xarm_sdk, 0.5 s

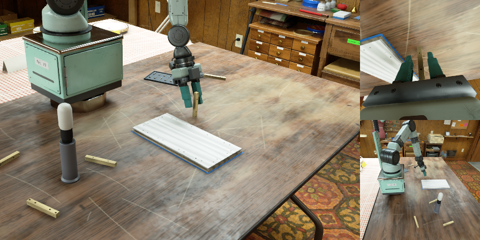R 355 205 52, 39 -5 -92, 14 99 0, 36. Camera 1155 -823 655, -57 68 -46, 75 66 5
arm.set_servo_cartesian([355.1, 205.2, 51.9, -180.0, 23.3, 172.3])
arm.set_gripper_position(328)

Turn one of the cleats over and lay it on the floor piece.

arm.set_servo_cartesian([351.7, 206.0, 45.3, -180.0, 42.9, 172.1])
